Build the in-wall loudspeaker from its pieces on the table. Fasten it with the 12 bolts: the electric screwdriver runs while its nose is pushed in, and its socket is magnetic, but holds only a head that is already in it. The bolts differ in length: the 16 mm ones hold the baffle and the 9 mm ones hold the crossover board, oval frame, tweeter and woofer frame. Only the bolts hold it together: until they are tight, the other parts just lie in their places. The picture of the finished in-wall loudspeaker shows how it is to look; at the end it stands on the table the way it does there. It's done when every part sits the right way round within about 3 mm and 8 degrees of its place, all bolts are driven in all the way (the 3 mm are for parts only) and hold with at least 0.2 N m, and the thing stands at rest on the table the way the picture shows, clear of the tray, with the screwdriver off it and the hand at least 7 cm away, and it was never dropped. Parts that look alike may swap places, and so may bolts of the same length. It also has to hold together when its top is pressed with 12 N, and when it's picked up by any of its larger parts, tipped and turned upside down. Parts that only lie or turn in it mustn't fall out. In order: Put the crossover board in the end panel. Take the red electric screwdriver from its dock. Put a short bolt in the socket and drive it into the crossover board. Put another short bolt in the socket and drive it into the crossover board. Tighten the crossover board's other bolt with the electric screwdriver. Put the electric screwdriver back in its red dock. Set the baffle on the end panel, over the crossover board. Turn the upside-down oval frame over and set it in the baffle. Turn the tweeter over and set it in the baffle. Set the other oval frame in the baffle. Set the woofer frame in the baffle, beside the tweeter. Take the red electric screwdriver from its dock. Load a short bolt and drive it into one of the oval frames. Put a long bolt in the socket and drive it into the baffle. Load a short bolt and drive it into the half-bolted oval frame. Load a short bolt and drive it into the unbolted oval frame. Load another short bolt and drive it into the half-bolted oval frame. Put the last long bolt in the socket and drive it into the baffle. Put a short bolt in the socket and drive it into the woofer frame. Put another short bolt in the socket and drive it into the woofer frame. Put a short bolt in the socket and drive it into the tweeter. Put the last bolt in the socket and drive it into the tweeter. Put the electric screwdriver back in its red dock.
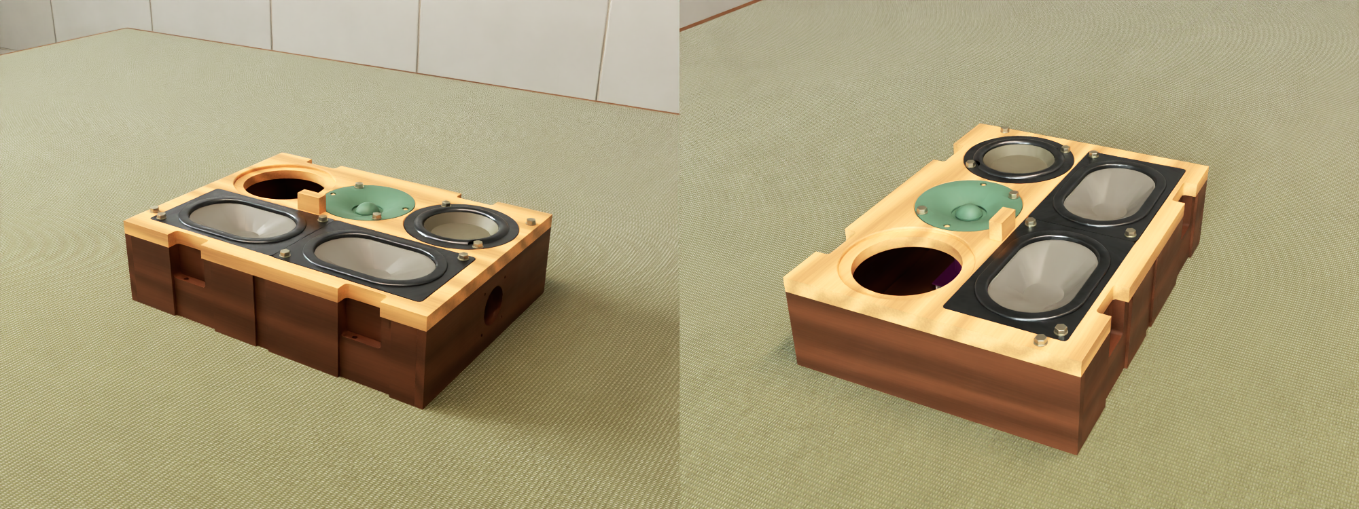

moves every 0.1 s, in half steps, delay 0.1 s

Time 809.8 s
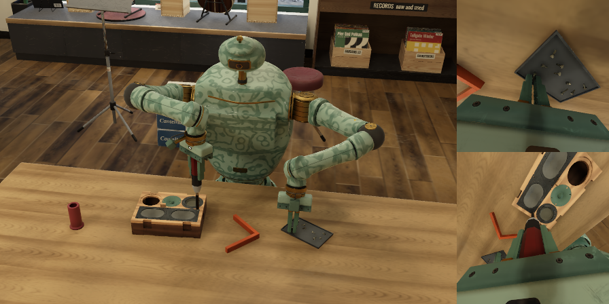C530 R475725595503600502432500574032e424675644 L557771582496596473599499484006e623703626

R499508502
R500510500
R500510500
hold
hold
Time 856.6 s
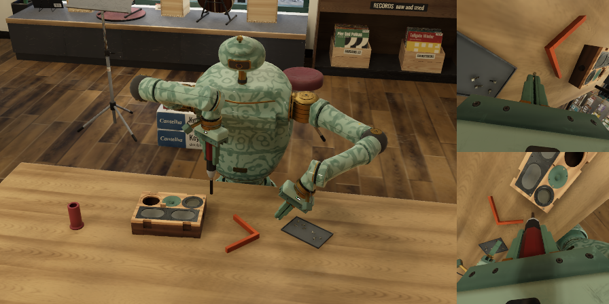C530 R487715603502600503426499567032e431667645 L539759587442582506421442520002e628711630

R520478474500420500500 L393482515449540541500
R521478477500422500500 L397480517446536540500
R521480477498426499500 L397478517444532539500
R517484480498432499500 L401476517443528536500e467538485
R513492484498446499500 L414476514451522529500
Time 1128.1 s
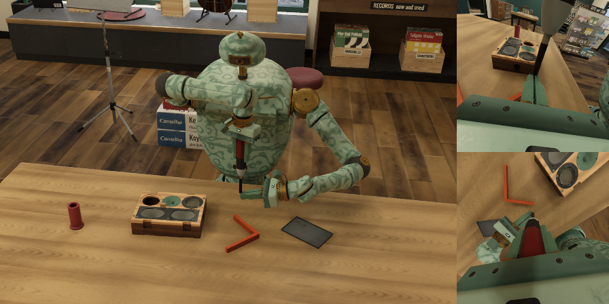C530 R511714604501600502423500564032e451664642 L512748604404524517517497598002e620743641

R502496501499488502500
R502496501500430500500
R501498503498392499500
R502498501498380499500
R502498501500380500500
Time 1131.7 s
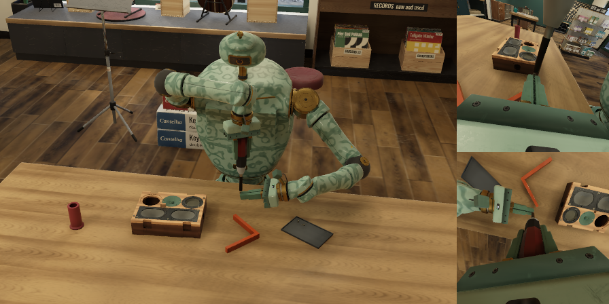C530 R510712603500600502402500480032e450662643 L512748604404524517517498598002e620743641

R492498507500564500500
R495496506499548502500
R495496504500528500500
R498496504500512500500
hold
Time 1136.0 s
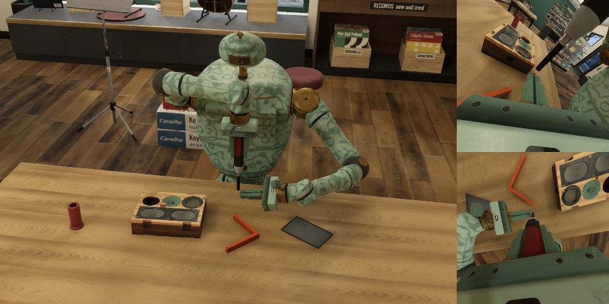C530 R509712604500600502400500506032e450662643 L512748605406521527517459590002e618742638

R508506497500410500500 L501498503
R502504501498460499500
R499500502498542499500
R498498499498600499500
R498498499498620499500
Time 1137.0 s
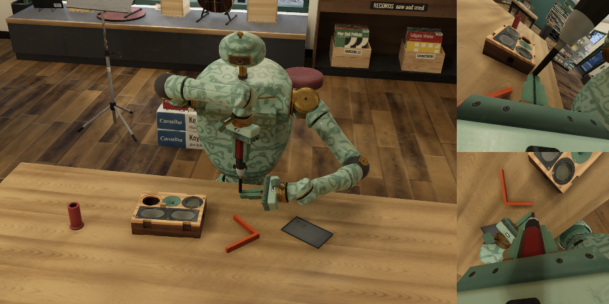C530 R511714604502600502428500570032e451664641 L512748605406522525516464592002e619742639

R502496501499424502500 L501498498469500504500e508498502
R501496503497390501500 L499498497468500506500
R499498502497380501500 L501498498470500507500
R499496502498380499500 L500498500476500503500
R502498501498380499500 L500498500486500502500
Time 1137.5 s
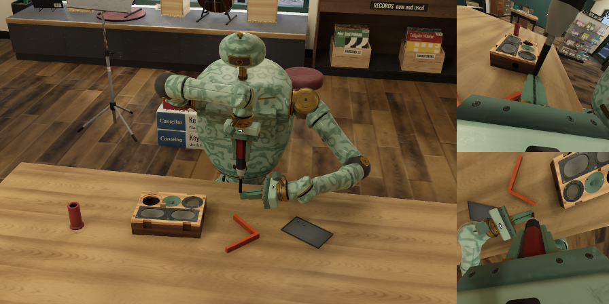C530 R511714604500600502401500514032e451664642 L512748604405523519517491598002e620743640

R502498501498408499500
R502498501498456499500
R499498502498518499500
R499498502500576500500
R499498502500610500500
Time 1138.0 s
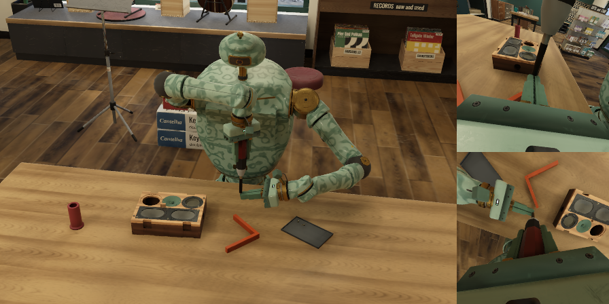C530 R511714603499600501408500460032e450663642 L513748604404524517517497598002e621743640

R500498500500620500500
R499498502498622499500
R499498502497622501500
R499498502499590502500
R500498500499544502500 L501498503
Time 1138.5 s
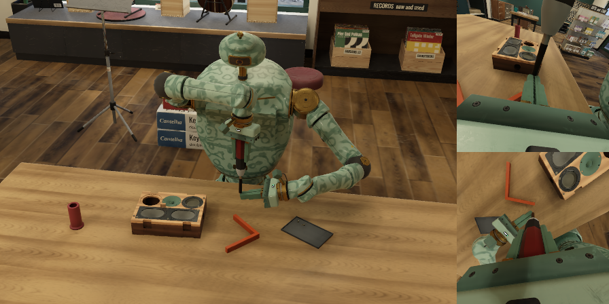C530 R511714604501600501425500566032e451664642 L512748604404524517517497598002e621743640

hold
R499498502
hold
hold
R499498502499500502490
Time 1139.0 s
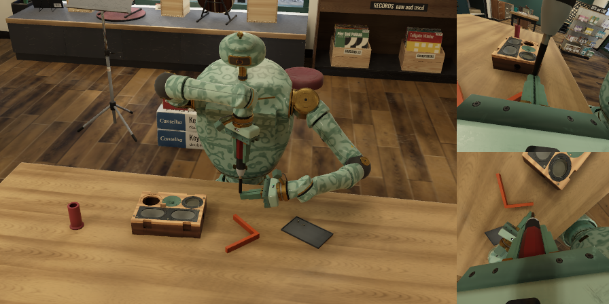C530 R511714605501600501432500573032e451664642 L512748604404524517517497598001e621743640

R499494502
hold
R499494502
hold
hold
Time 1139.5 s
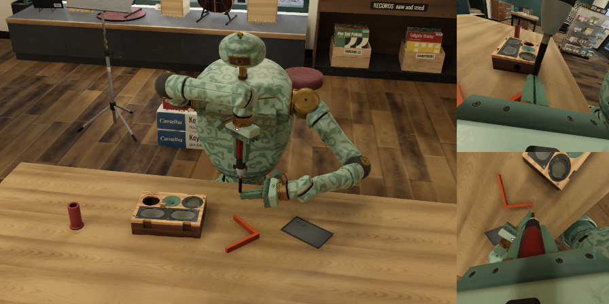C530 R511714605501600501432500573032e451664642 L512748604404524517517497598002e621743640

hold
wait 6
R501496503500500500504
R499496502
R499494502
L500498504514500498500
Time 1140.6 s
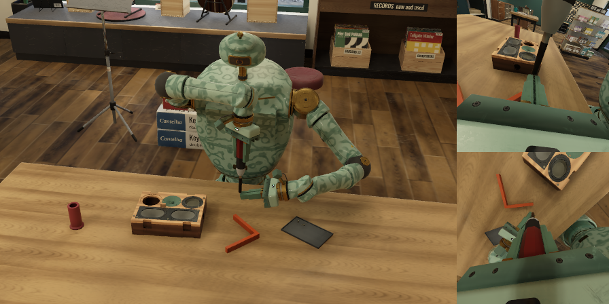C530 R511714605501600501432500573032e451664642 L512748604404524517517497598002e621743640

R499494502 L501498507541500494500
R501496503 L501498507554500492500
R500498504 L501496507552500491500
R500500504 L499496506535502493500
R501502503500498500500
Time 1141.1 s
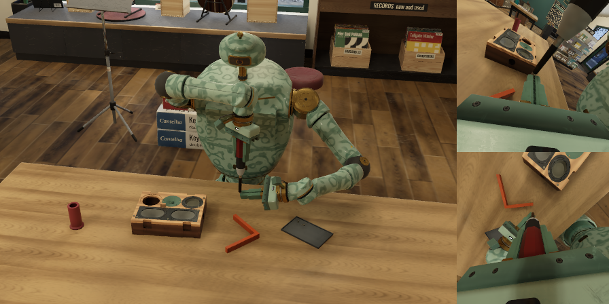C530 R511714605501600501432500573032e451664642 L513748605406522525516465592002e619742639

R500502500500468500500
R500502500500422500500
R500500500500392500500
R501498498498382499500
R501498498498378499500 L502496501497500501500
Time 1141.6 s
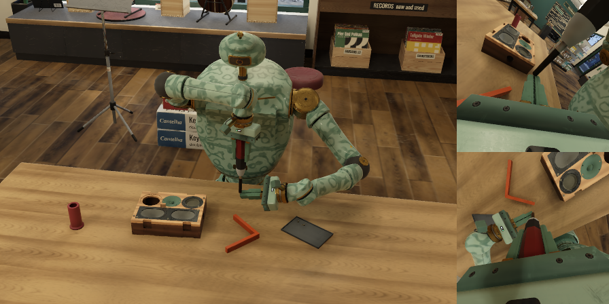C530 R511714604500600502406500535032e451664642 L512748605406522527516459590002e619742638

R501498498498378499500 L501496503494500504500
R500498500498410499500 L499498502485500503500
R500500500498456499500 L498498499475500505500
R500498500496518498500 L498498499470500505500
R500498500498576499500 L498498499470500507500
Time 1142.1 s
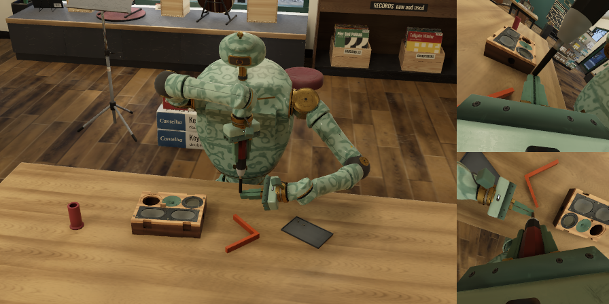C530 R511714603499600502411500454032e451663642 L513748605406523524516469594002e619742639

R502498501497610501500 L498498499468500506500
R502498501497620501500 L498498499470500507500
R501498503497622501500 L500498500478502504500
R499498502498622499500 L500498500486500502500
R499498502498592499500 L500498500493500501500
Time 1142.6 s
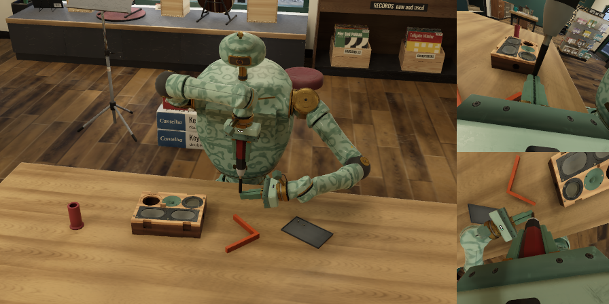C530 R511714604500600502408499540032e451663642 L512748604405524518518495598002e620743640

R501500503497544501500
R501500503499480502500
R501500503500424500500
R499498502500390500500
R499498502500380500500
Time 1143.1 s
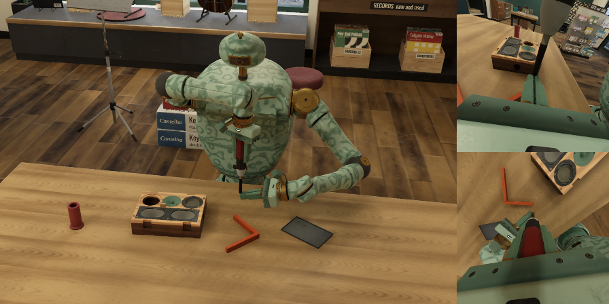C530 R511714604501600502416500554032e451663642 L512748604405524518518498598002e620743640

R500500500500378500500
R502500501498380499500
R501500503498410499500
R501498503499456497500
R502498501501488498500
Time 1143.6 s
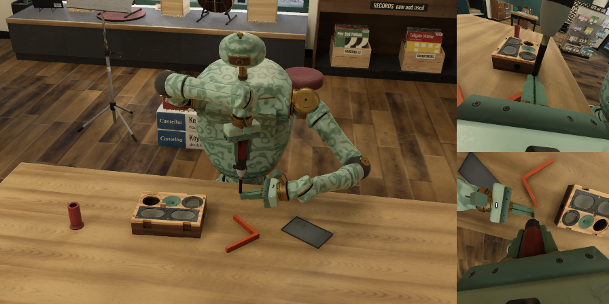C530 R511715603499600501411499455032e450663642 L512748604405524517517498598002e620743640

hold
hold
R501498503
R501498503499500497490
R501494503
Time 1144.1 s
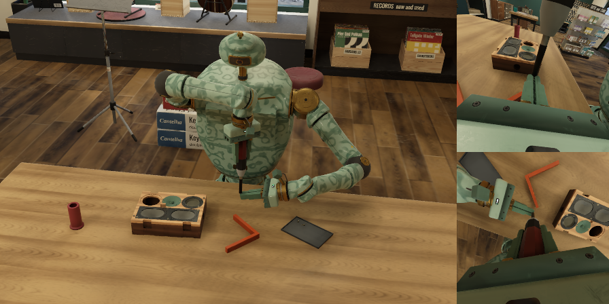C530 R511715603499600502412499453032e451663642 L512748604405524518518498598002e620743640

R502492501
hold
hold
hold
R501494503
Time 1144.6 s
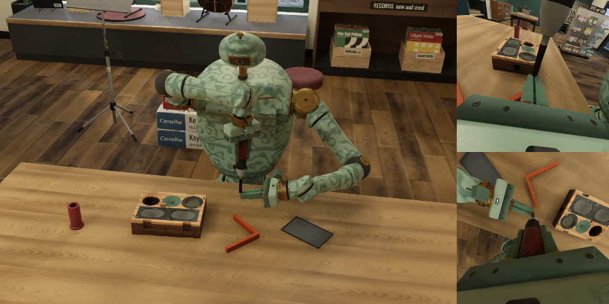C530 R511714603499600502412500453032e451663642 L512748604404523518518498598002e620743640

hold
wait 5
L499500502500500500515
L499502502500500500508
hold
hold
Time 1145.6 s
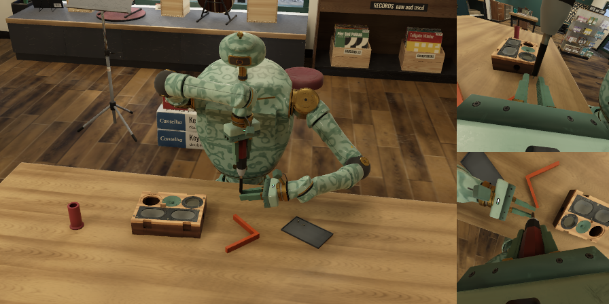C530 R511714603499600501412500453032e451663642 L512748604404523518518498598013e620743641

hold
hold
hold
hold
hold
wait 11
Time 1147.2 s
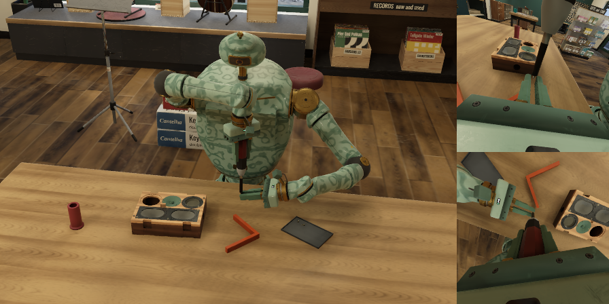C530 R511714603500600502412500453032e451663642 L512748604404523518518498598010e620743641

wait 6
R499494502 L502498501
R499492502 L507498499
R497488501 L514500498503500495500
R494484504 L523504498508498488500
R479484505 L538510497522496471500
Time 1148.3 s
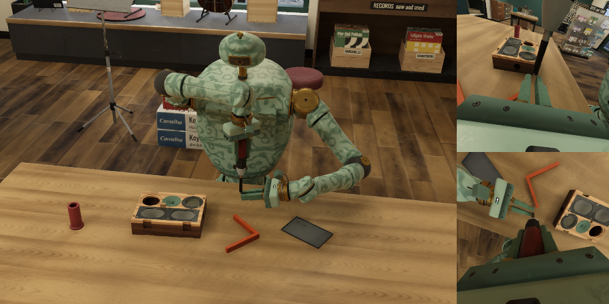C530 R511713603500600502412500453032e450662643 L514748604405524518518497598010e621742641

R461488509 L553516498538494452500
R438496511 L563522496549488435500
R421500513 L573526495554480422503
R411502515 L580526494553474415503
R408500518 L581524495550468411496
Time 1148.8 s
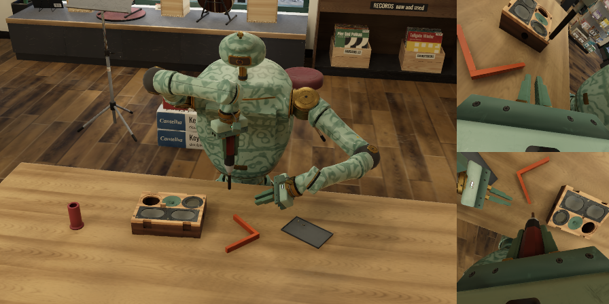C530 R497712605500600501412500453032e434661647 L529754602425562525493456589013e626724634

R408500518 L583520496545464408500
R410502517 L583516496539460407496
R413510516 L585516496530456407500
R418518514 L586516495523454406500
R433526513 L577512495515458413500
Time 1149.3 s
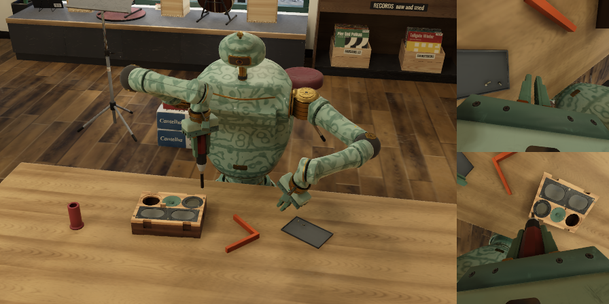C530 R476714609500600501412500453032e419663654 L548759600472590534434456561008e621712627

R450530510 L564510497509466426500
R471526508 L545510500502478447500
R488518505 L524510501499488470500
R498510504 L511508501500496487500
R501506503 L504506502
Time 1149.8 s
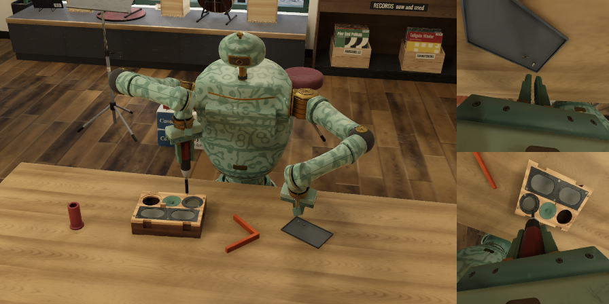C530 R464721611500600501412500453032e409667658 L562763599513591539407498536008e613704621

hold
hold
L499500502
hold
hold
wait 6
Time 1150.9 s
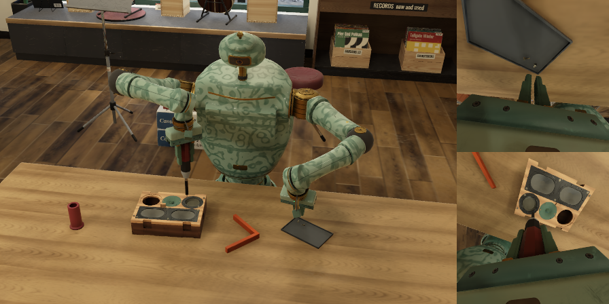C530 R464722611500600502412500453032e409668658 L563764599515591539407500536008e612704621

hold
hold
hold
hold
hold
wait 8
